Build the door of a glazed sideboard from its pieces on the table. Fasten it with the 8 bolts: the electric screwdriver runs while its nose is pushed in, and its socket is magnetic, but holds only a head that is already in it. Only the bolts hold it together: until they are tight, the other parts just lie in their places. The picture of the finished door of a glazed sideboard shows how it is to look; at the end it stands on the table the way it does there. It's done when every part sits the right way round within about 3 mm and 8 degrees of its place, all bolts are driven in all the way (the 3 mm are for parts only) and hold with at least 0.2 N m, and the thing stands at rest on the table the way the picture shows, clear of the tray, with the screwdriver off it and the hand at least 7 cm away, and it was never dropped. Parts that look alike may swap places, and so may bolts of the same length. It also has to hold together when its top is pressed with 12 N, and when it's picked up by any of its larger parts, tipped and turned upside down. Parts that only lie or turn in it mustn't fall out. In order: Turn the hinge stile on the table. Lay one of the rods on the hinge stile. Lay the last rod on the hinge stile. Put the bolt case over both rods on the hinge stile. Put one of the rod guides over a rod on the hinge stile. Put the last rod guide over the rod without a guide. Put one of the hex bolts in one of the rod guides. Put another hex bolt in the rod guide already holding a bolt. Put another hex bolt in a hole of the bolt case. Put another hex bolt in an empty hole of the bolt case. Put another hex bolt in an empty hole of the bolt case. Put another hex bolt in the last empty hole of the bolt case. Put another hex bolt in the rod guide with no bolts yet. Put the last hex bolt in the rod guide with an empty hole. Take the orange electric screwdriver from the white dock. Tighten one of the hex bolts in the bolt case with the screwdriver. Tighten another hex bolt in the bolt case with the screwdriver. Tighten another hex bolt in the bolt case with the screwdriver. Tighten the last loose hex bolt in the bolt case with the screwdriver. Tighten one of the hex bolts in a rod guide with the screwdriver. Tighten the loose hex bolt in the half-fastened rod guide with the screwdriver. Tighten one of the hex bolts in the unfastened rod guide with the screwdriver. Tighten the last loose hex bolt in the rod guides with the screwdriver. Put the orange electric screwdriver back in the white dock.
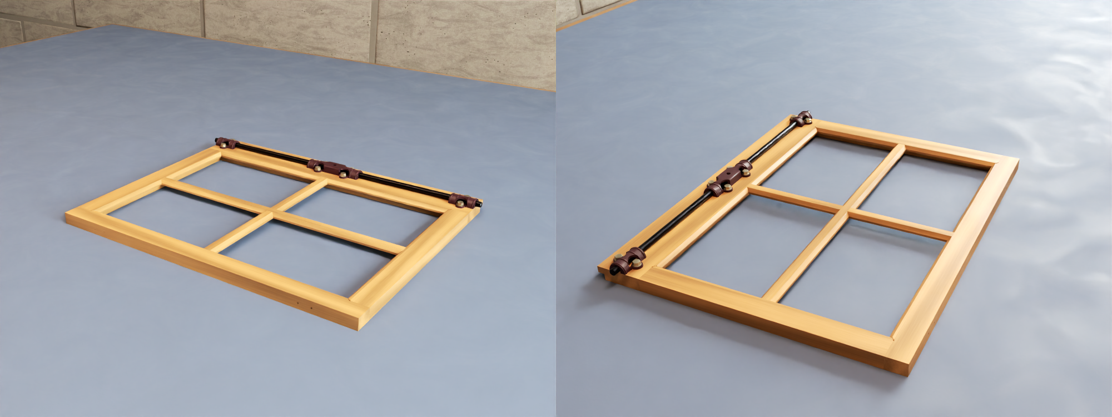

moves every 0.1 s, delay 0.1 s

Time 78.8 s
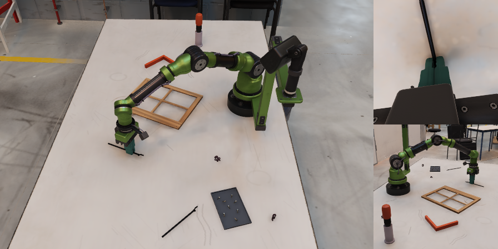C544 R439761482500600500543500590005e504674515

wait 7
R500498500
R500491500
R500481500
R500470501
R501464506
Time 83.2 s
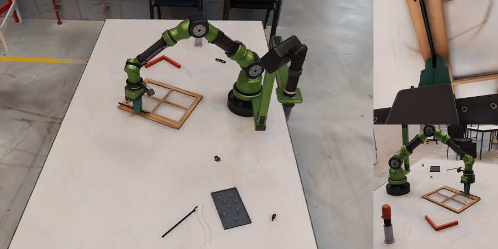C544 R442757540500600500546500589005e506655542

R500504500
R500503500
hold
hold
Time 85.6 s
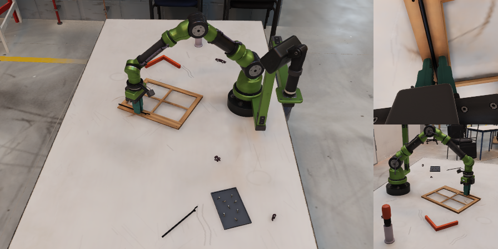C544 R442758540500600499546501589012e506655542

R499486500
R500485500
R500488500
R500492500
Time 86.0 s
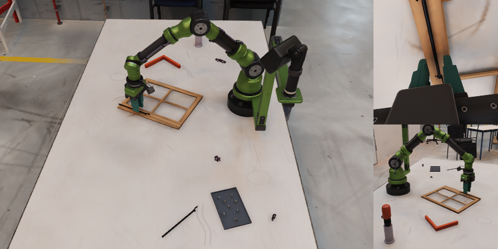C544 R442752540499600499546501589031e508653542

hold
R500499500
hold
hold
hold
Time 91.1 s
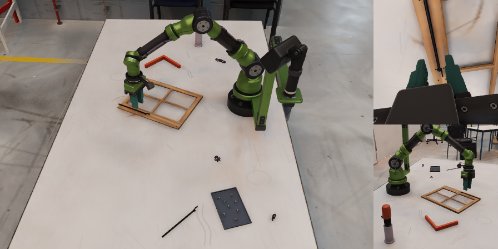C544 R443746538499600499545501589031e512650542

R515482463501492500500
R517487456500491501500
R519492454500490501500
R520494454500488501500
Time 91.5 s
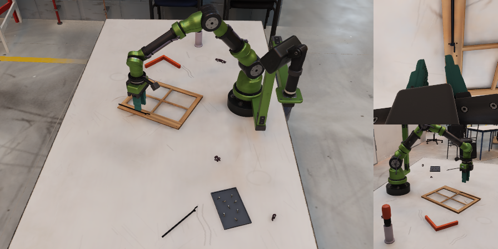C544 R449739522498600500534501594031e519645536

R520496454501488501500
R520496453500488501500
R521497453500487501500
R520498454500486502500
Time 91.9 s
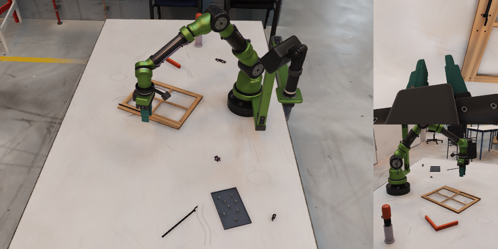C544 R458737502496600500516501599031e523644530

R518498453500486502500
R518498453500486501500
R518500454500485501500
R518502454500485502500
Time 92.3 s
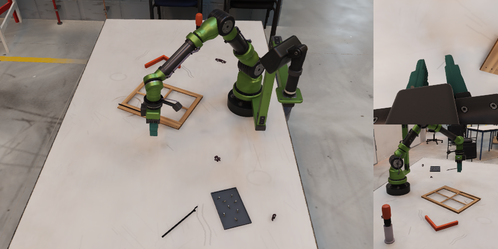C544 R466736481494600499495500600031e526646523

R519503452499485502500
R519504452499485501500
R519504453499485501500
R519504454499486502500
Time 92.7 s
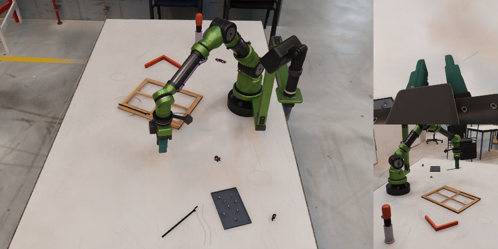C544 R474738461492600497472500596031e526650515

R519505453499486502500
R519506452499486502500
R521508451499487501500e497523477
R521509452499488501500e493527479
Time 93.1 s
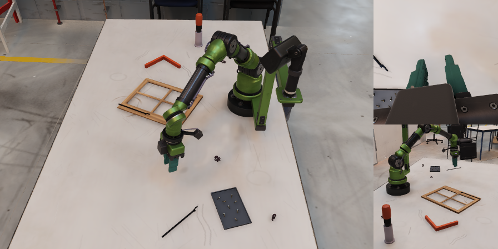C544 R483740440490599495453500588031e527659504

R520509454499489501500e492530480
R519508456499489501500e495533479
R517509457499490501500e498539476
R515511461499492501500e502542476
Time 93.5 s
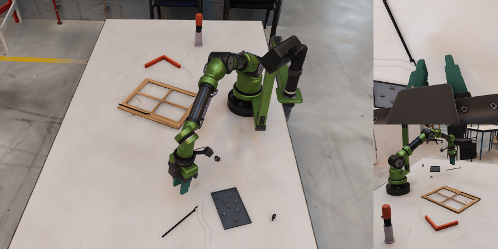C544 R492744420490599492438500579031e524674494

R511515470499494501500
R506517481499496501500
R502516491499498500500e499517495
R500511497499499500500
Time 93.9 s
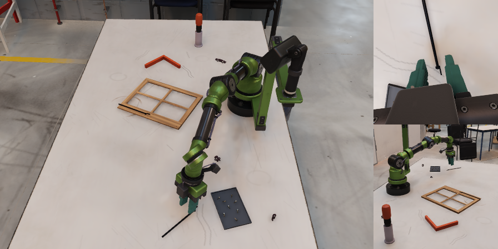C544 R496750409490599491432500574031e526687488

R499505500
hold
hold
hold
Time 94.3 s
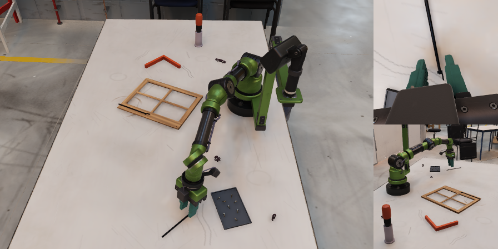C544 R496753409490599490432501573031e526687488

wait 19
R500502500500500500484
R499508500
R499513500
R499514500
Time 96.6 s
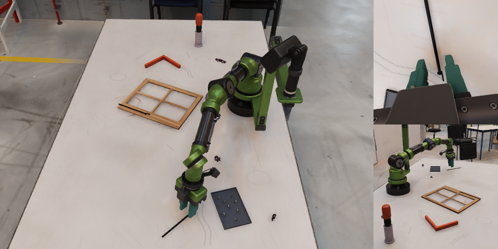C544 R495755409490599490432501573031e525689488

R499513500
R499511500
R499508499
hold
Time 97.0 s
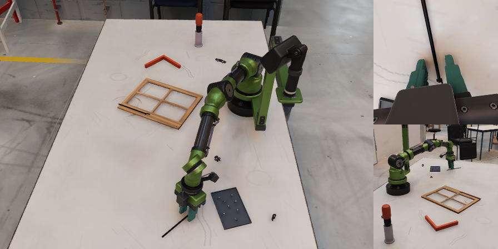C544 R495760409490599490432501573022e525691487

R500501500500500500485
R500500500
hold
hold
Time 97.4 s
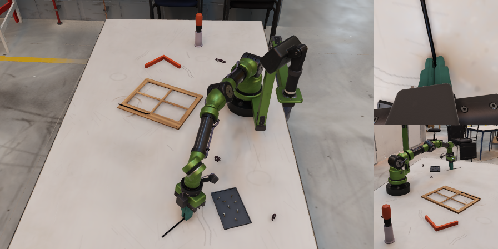C544 R495760409490599490432500573005e525691487

hold
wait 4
Re506497497
hold
R500495500
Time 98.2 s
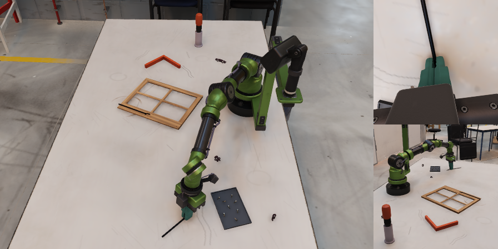C544 R495760409490599490432501573005e526691487

R500487501
R500475502500497500500e495489506
R499464504500493500500
R495462514500489500500
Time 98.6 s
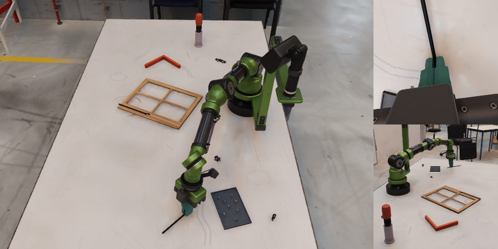C544 R495750410491599489428501570005e525685489

R492467529500484500500
R489476541500481500500
R489485547501481500500
R489491550501481499500
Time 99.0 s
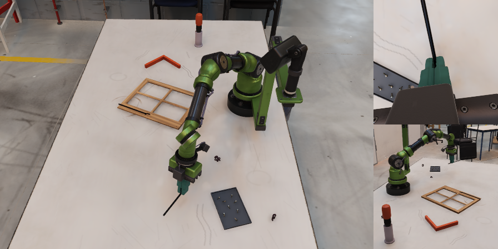C544 R491739426493599487413500549005e518666505

R488493551501480499500
R487494551500478500500
R488494550500477500500e490481544
R489495550501477499500
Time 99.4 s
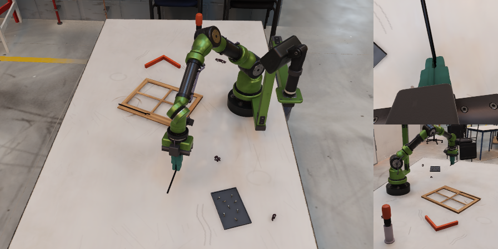C544 R486736448497599485402500519005e513655525

R489496550501476499500
R487497552501476500500
R485498553500476500500
R485499553500476500500
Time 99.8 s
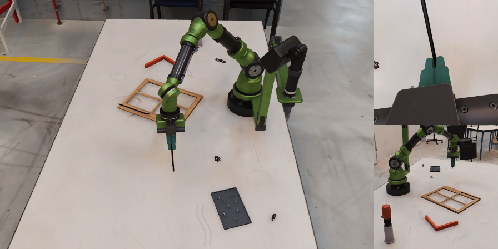C544 R480735470502599486402500483005e512649542

R485501552501476500500
R487503550501476500500e497501534
R489506549500476499500
R489507550500477499500
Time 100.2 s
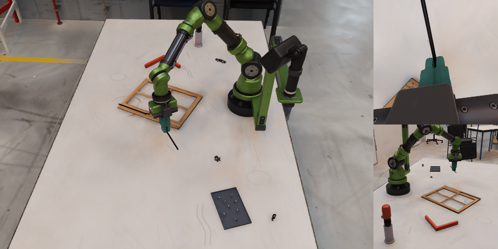C544 R474736492507599488414500449005e512649558

R488506550500478500500
R488506550501479500500
R488508549501481500500
R488513547500482500500
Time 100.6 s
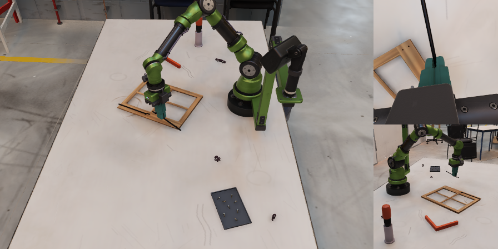C544 R469739514511599491434500425005e513650570

R488519544500482500500
R491525532500486500500
R495529517500490501500
R498526507501494501500
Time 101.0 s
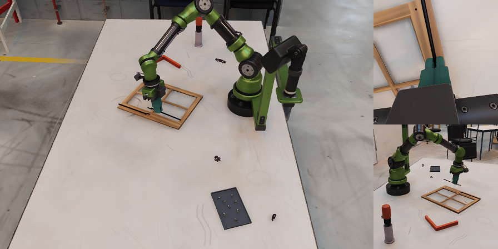C544 R465750528512599493451500413005e510655577

R500518502
R500510500500499500500
hold
R500500500
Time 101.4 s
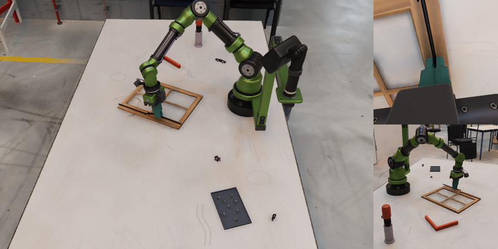C544 R465755529512599494454500411005e508657577

hold
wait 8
R499503500
R499507500
R499507500
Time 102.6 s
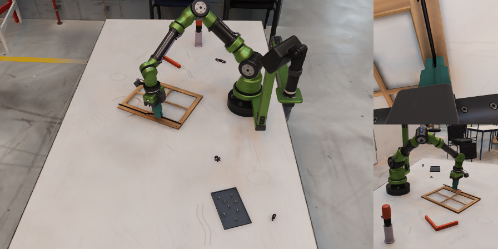C544 R465756529512599493454500411005e507658577

R500506500
hold
R500501500
hold
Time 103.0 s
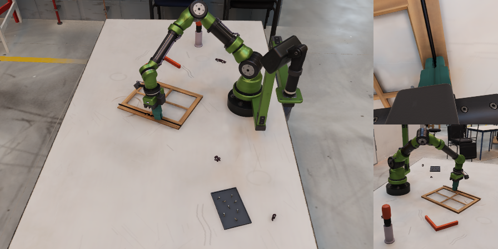C544 R465758529512599493454500411005e506659577

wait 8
R500500500500500500514
R500500500500500500507
hold
hold
hold
hold
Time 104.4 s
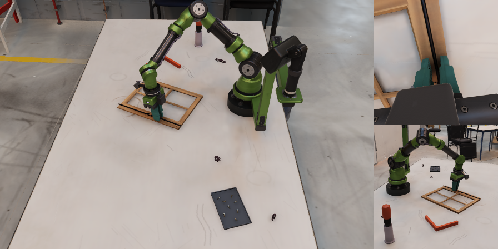C544 R465758529512599493454500411012e506659577

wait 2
R500499500
R500495500
R499490500500500500519
R498486501
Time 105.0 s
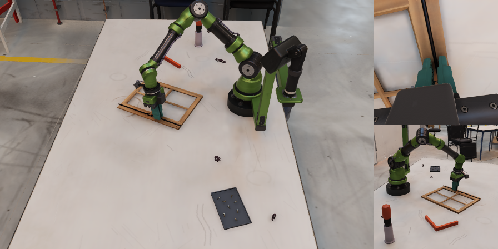C544 R465755529512599494454500411012e507658577

R499486501
R500489500
R499492500
hold
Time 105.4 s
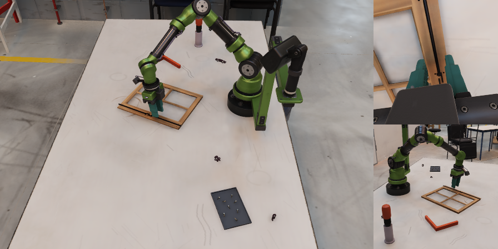C544 R465751529512599493454500411031e509655576

hold
hold
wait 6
Re505489483
hold
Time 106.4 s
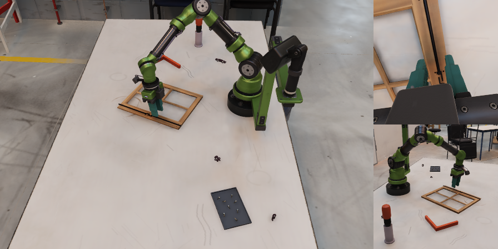C544 R465751529512599493454500411031e510654574

hold
hold
hold
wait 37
R500498500500500500505
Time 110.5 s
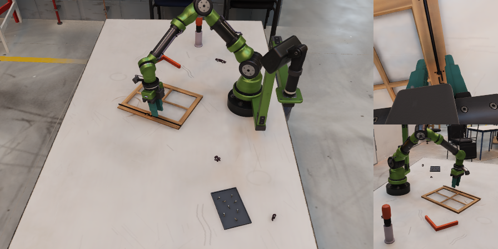C544 R464750529512599493454500411031e510653572

R500492500
R500485503500502500500
R500480512500508500500
R500479523500513500505
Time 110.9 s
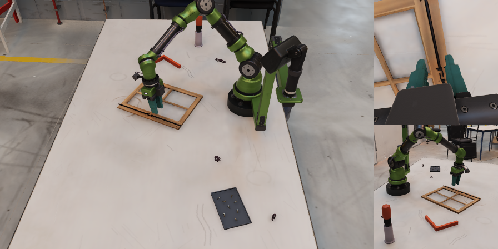C544 R464745531512599493449500414036e514650573

R499482537501518500497
R498487547501522501500
R500492550501525501500
R502495549501527500507
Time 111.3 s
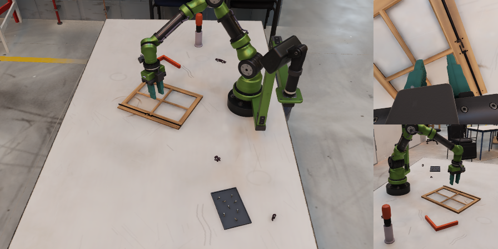C544 R464739550508599491425500434036e524644578

R503495549501528500500
R505495550501529501500
R510496549502531500500
R514498547502533500500
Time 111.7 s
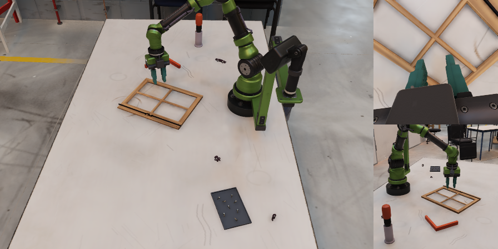C544 R467737571503599490404500473033e532641580

R516499546502534500500
R519500546502535500500
R522500546501535500500
R524500546501535499500e511493492
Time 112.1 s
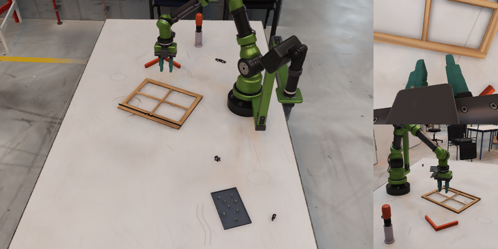C544 R475736591498600492403500525033e540638580

R526500545502535499500
R528500542502535499500
R530501540502535499500e506497495
R531501538501535498500
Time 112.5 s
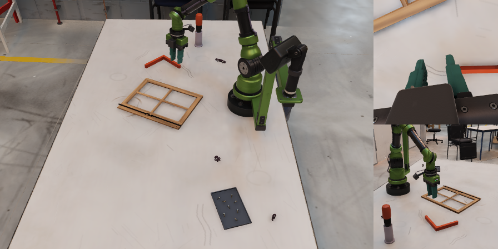C544 R487737610495600496430500571033e544635577

R533503536501535498500
R536505535501535499500e503499500
R539504532501534499500
R541502530501532498500
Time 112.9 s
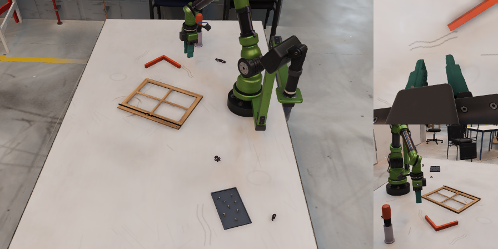C544 R503738625496600499476500597033e546635577

R544505528500531498500e502500503
R544508525500530498500
R544510522500528498500e499502506
R545510520500526499500
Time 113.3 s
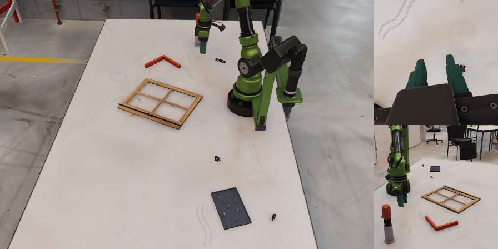C544 R522741636498600500521500598033e546636580

R544511516500523499500e498504508
R541513512500521499500
R530516508500516499500e494506511
R520518505500511499500
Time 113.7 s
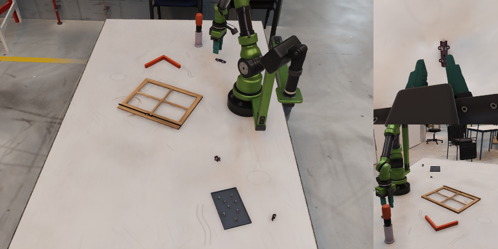C544 R539747642499600500550501587033e545638584

R509516502500506499500
R503512500
R500507500
R500502500500500500500
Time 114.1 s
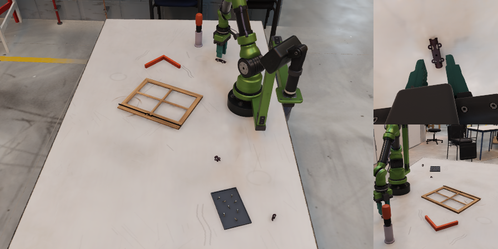C544 R541752642500600500555500584033e544640587

hold
hold
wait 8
R500503500500500500489
R500510501
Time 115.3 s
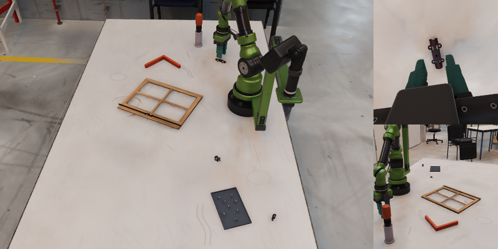C544 R541753642500600500555500584033e544640588

R500515501
R500516501
R500514500
R501511500
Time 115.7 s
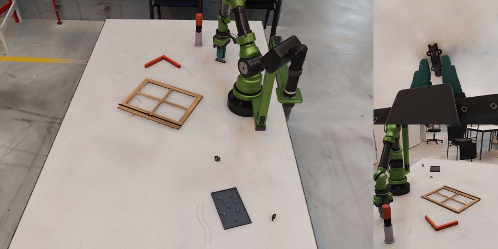C544 R541759642500600500555500584022e542643592

R500508500
hold
R500502500500499500489
hold
hold
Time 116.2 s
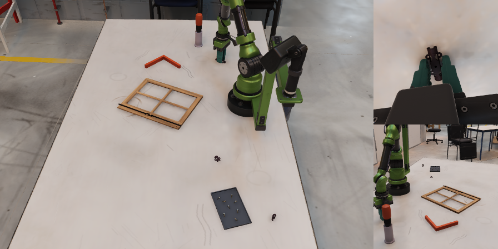C544 R541761642500600500555500584022e542643593

R499502500500500500500
hold
hold
hold
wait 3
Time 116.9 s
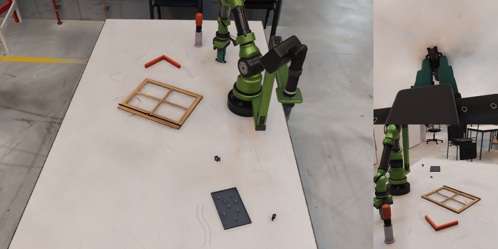C544 R541761643500600500554500584014e542643593

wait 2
R500501499
R500495499
R500486500
R499473501e501490483
R496464501
R483462498
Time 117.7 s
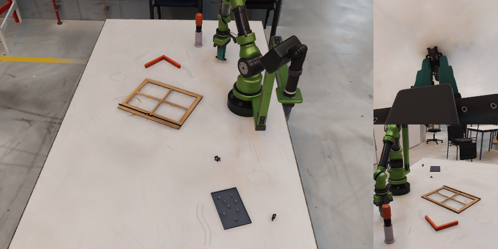C544 R541752643500600500555500584014e543639586

R470466495500499500500
R459476490
R454486485
R452491482500499500500
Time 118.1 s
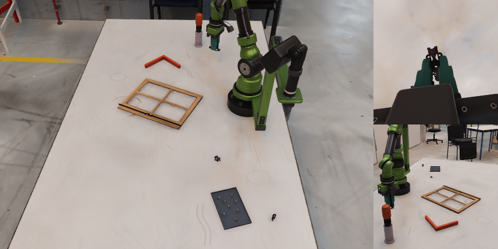C544 R527740639500600500554500584014e542636578

R452491481
R453492480500499500500
R453493478
R455495475500499500500
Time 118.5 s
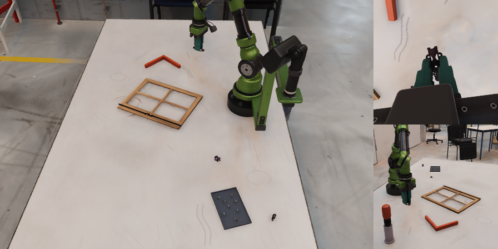C544 R506736631500600500553500585014e537636573

R457497471
R460499468499499501500
R463500466
R464499464500499500500
